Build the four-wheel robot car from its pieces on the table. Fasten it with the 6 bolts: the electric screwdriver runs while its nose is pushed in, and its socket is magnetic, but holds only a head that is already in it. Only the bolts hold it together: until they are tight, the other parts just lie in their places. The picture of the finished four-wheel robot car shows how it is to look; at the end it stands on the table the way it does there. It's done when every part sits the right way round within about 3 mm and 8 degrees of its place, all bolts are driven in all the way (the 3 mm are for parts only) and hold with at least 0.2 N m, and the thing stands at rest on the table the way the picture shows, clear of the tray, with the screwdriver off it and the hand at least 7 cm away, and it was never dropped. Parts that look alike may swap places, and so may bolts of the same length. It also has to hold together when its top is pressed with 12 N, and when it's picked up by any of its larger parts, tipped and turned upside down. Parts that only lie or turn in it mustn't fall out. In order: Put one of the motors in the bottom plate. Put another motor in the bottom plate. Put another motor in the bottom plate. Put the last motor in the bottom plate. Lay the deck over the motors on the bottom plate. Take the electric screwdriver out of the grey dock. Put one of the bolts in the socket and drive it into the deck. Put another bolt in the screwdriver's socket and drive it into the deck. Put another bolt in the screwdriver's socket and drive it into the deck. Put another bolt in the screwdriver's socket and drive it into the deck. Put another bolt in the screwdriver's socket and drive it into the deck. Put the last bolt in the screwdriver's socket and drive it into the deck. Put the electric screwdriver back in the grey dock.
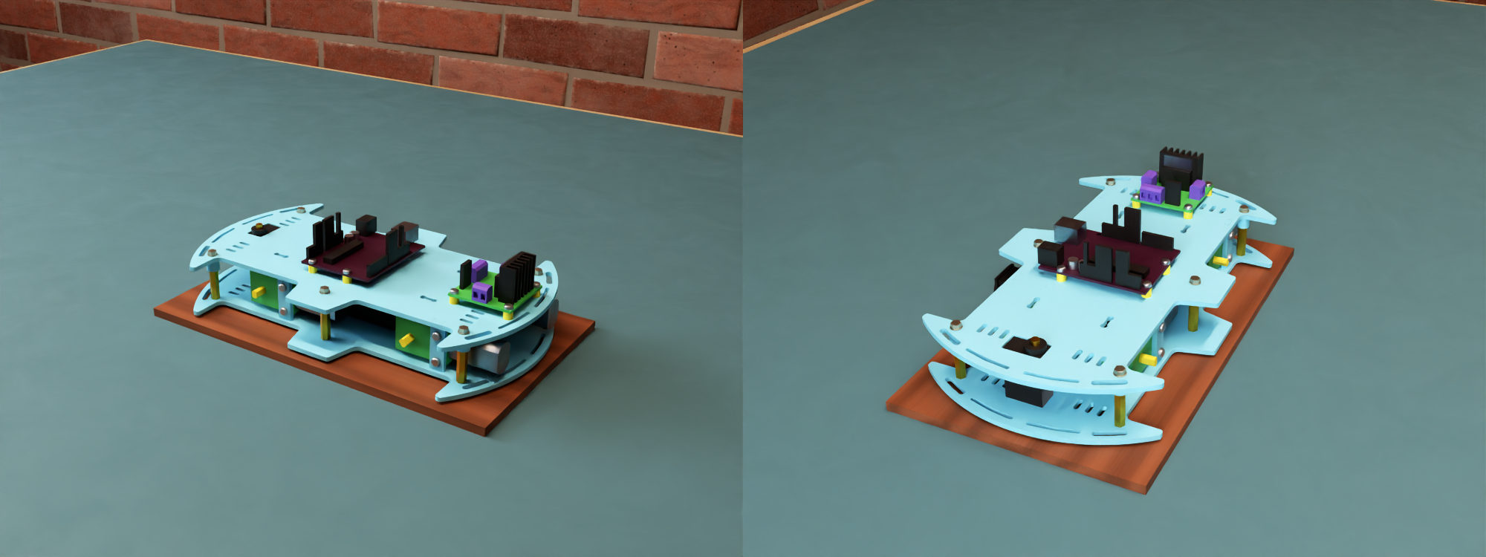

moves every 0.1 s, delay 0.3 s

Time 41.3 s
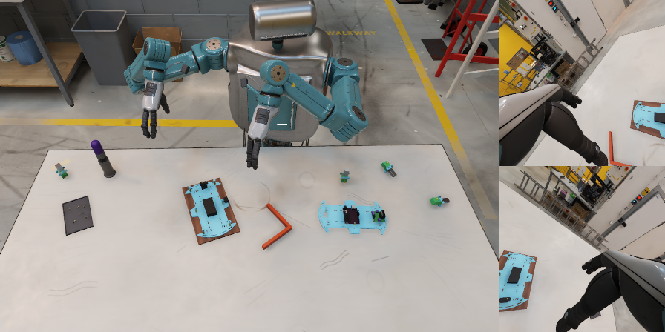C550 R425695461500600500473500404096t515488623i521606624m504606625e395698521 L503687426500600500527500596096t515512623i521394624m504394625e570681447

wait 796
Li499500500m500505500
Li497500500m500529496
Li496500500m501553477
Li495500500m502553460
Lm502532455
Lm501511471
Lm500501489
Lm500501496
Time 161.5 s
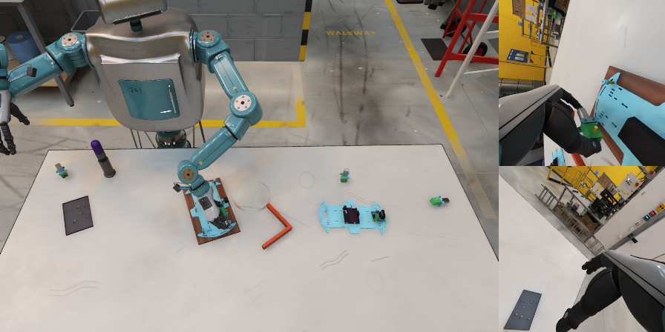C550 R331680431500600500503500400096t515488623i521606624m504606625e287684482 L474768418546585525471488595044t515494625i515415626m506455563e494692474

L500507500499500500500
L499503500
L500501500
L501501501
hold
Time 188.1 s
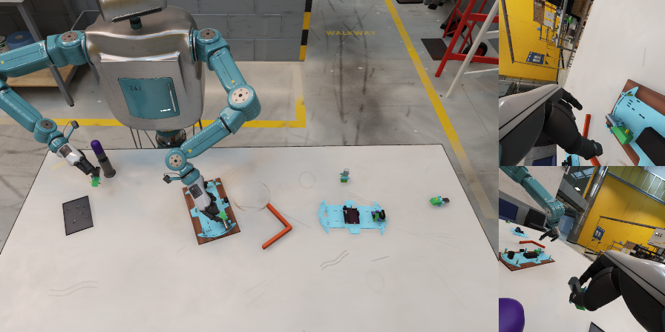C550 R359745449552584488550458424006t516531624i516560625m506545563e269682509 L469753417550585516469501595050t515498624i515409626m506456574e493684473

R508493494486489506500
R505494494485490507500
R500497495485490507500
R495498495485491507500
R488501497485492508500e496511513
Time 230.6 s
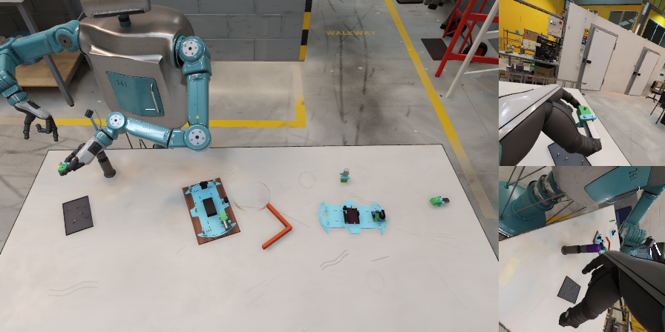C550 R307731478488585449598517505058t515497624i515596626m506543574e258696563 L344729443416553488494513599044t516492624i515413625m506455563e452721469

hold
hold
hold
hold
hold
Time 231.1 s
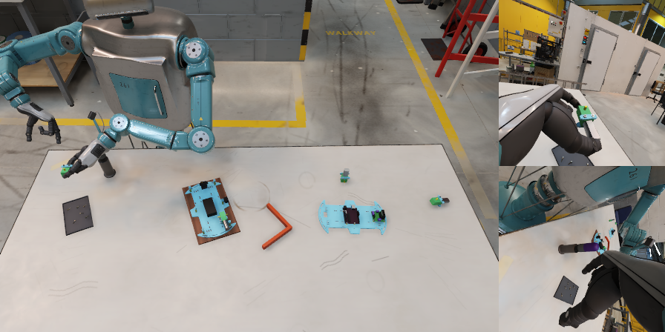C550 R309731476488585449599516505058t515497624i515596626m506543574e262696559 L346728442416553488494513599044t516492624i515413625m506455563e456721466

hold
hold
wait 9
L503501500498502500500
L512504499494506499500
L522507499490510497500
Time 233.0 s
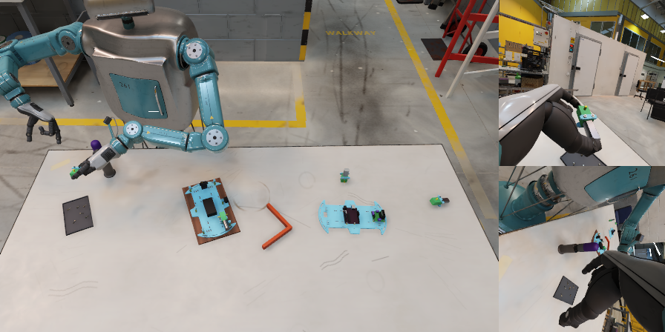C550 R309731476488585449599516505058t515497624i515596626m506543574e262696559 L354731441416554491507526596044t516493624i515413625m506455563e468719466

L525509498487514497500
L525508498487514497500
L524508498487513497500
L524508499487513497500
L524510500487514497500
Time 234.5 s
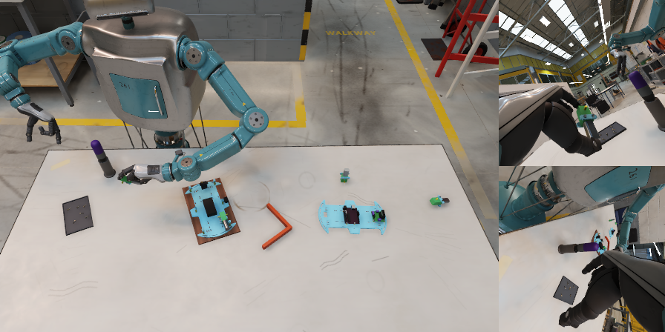C550 R309731476488585449599516505058t515497624i515596626m506543574e262696559 L393745441428570505568568528044t516493624i516413625m506455563e500717485

L525508500487513496500
L524508500487513496500
L524508499487514496500
L525508499487514497500
L525507499487513497500
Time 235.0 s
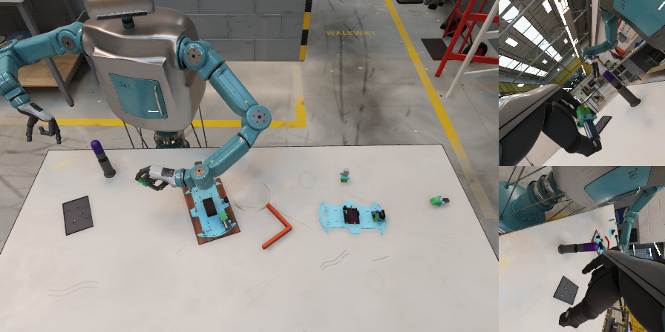C550 R309731476488585449599516505058t515497624i515596626m506543574e262696559 L408750441435576504575565490044t516493624i516413625m506455563e502715486

L524507500487513496500
L524507500487514496500
L524508500487514497500
L525508500487513497500
L525508500487513496500
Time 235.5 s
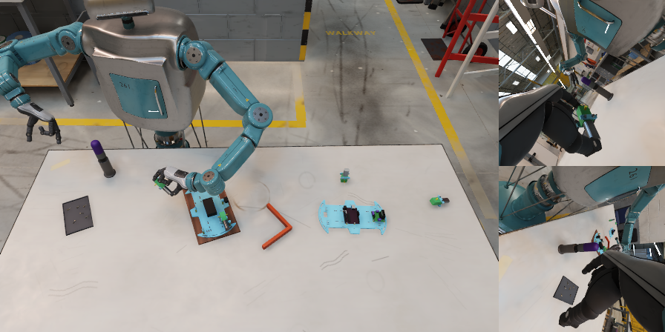C550 R309731476488585449599516505058t515497624i515596626m506543574e262696559 L422754442441581501573554457044t516493624i516413625m506455563e503712484

L524508500487513496500
L523508500487514496500
L525508500487514496500
L526509500487513497500
L525511500487513497500
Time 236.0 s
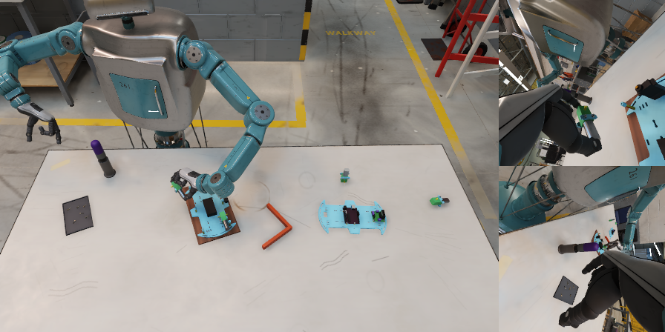C550 R309731476488585449599516505058t515497624i515596626m506543574e262696559 L435759442445584495561536430044t516492624i516413625m506455563e505709484

L522513500488512497500
L516515500492509497500
L509515500496505498500
L503510500498502499500
L501503500
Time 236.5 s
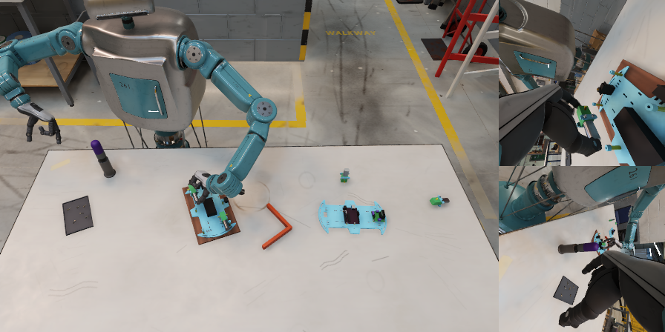C550 R309731476488585449599516505058t515497624i515596626m506543574e262696559 L447764442448585489545516412044t516492624i516413625m506455563e507707484

hold
hold
L500500500
hold
hold
Li500516500
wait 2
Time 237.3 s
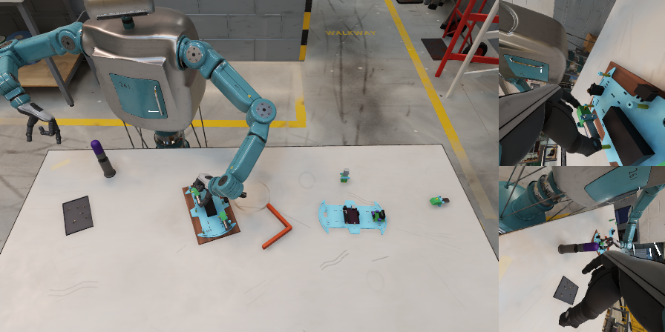C550 R309731476488585449599516505058t515497624i515596626m506543574e262696559 L449768442449585487542512410044t516492624i516413625m506455563e506708484

Li501516499
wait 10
Lt500483498
hold
hold
Lt499483499
hold
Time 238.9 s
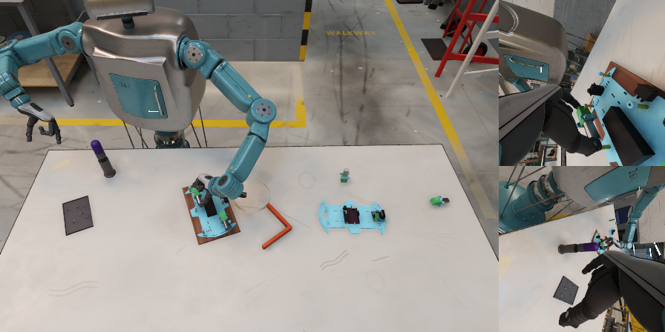C550 R309731476488585449599516505058t515497624i515596626m506543574e262696559 L449768442449585487542512410043t517492624i515414626m506455563e506708484

hold
hold
hold
hold
hold
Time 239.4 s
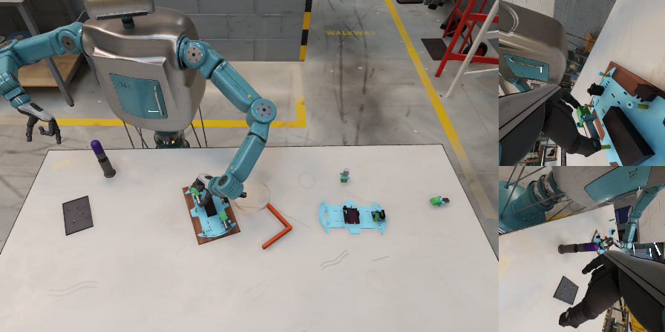C550 R309731476488585449599516505058t515497624i515596626m506543574e262696559 L449768442449585487542512410043t516492624i515413626m506455563e506708484

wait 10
L500501500
L499508499500501501500
L498514499499502501500
L498514499
L500510499
L500507500
L500504500
hold
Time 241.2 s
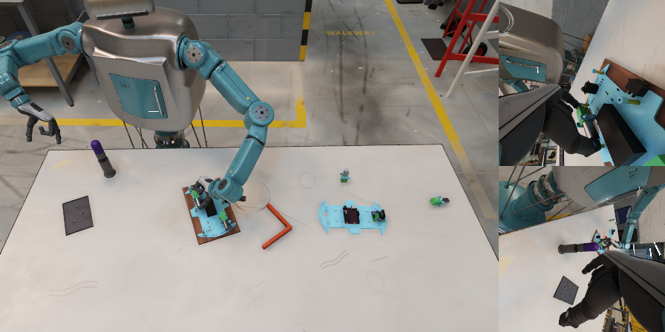C550 R309731476488585449599516505058t515497624i515596626m506543574e262696559 L449772441448585488540511409043t516492624i515413626m506455563e504710483

L501500500
hold
L501500500
L501500500
L502500501
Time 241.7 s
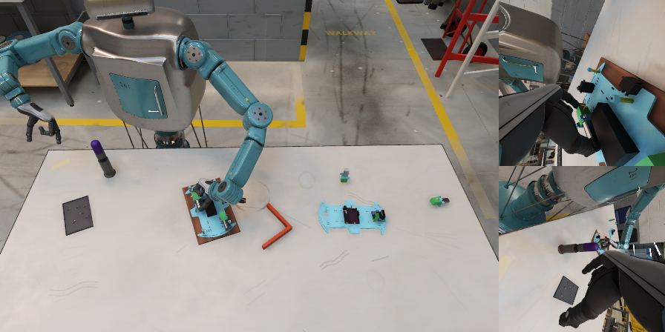C550 R309731476488585449599516505058t515497624i515596626m506543574e262696559 L449774441448585488540511409043t515492624i515413626m506455563e504711483

hold
L501500500
L500500499
L499500498
L499500498
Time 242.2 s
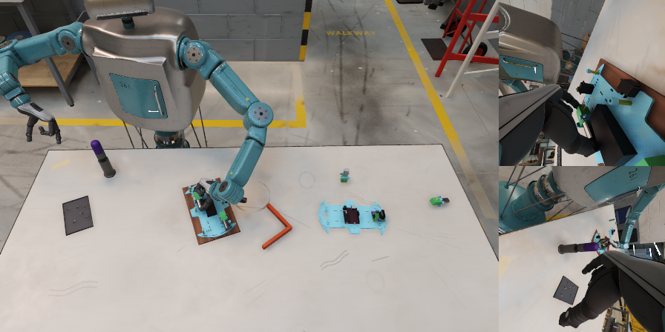C550 R309731476488585449599516505058t515497624i515596626m506543574e262696559 L449775441448585488540511409043t515492624i515413626m506455563e504711484

L500500498499500500500
L500500500496500499500
L499500502493500498500t501484499
L499501502492500497500
L499501502493500498500i502517499
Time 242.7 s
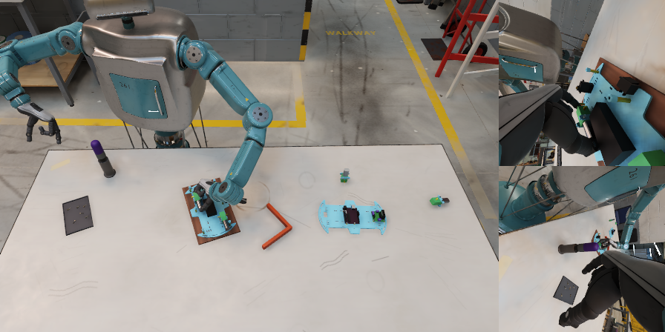C550 R309731476488585449599516505058t515497624i515596626m506543574e262696559 L449775441448585487540510409043t515492624i515413625m506455563e503711483

hold
L499501501
hold
L500501500500500499500
hold
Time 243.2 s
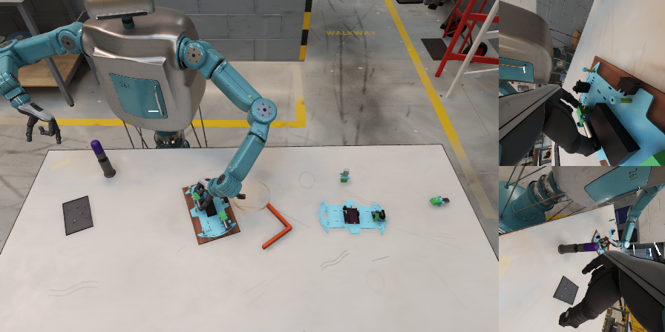C550 R309731476488585449599516505058t515497624i515596626m506543574e262696559 L449775441451584478540499408043t516492624i516413625m506455563e507709486

L500500500500500500500
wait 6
Li500517499
Lt501484499
hold
hold
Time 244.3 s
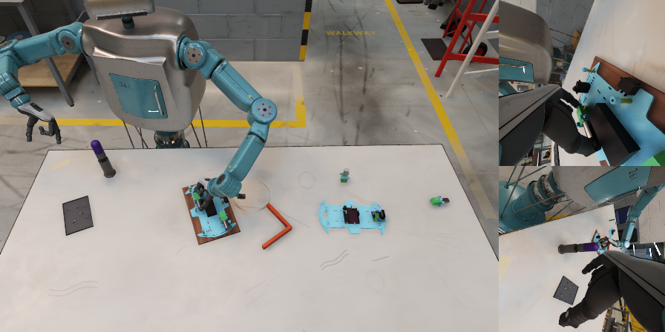C550 R309731476488585449599516505058t515497624i515596626m506543574e262696559 L449775441452585478540499408043t516492624i516413625m506455563e507709486

hold
hold
hold
hold
hold
hold
Lt500484499
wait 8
Li502517500
hold
hold
Lt499484499i501517499
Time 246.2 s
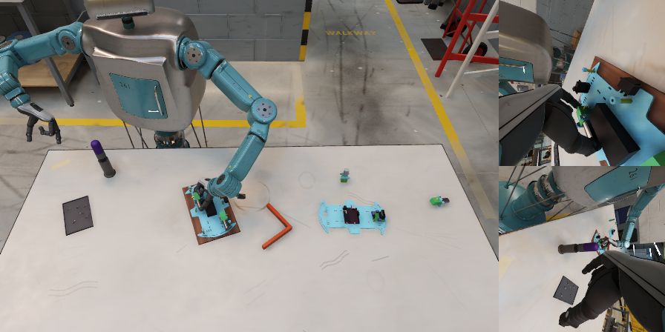C550 R309731476488585449599516505058t515497624i515596626m506543574e262696559 L449775441452585478540499408043t516492624i515413625m506455563e507709486

hold
L499501500
Lt500484499
hold
hold
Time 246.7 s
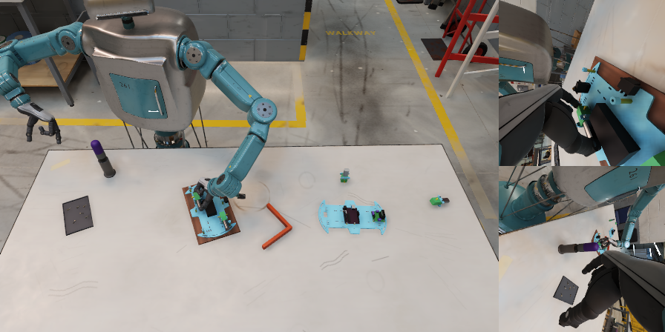C550 R309731476488585449599516505058t515497624i515596626m506543574e262696559 L449775441452585478540499408043t515492624i515413626m506455563e507709486

hold
Lt501484499
hold
L500500498
L500500497500500501500t501487499i501513499
L499500497t500495500i500505500
Lt500501500i500501500
L500500498500500500500t500502500i500500501
Lt500503500i500500501
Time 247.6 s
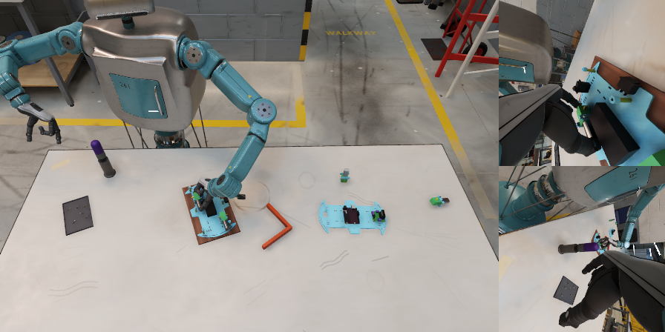C550 R309731476488585449599516505058t515497624i515596626m506543574e262696559 L449775441451584478540500408043t516492624i516412625m506455563e507709486

Lt500503500i500499500
L500499500t500503500
L503492500
L506482501
L508470503
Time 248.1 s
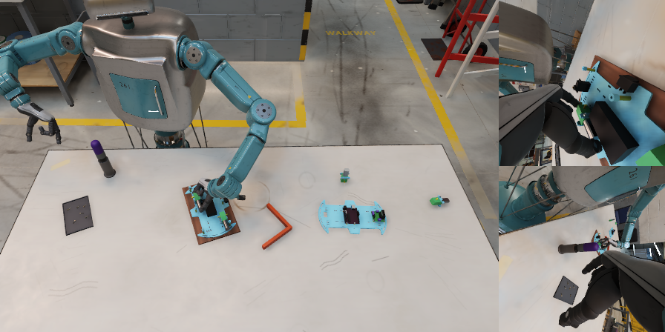C550 R309731476488585449599516505058t515497624i515596626m506543574e262696559 L449775441451584479540500408048t516495624i515409626m506455563e507709486

L508461505t500502500m500500501
L507459504m500501505
L506462503m500501506
L503475501t499501500m500500506
Lm500500506
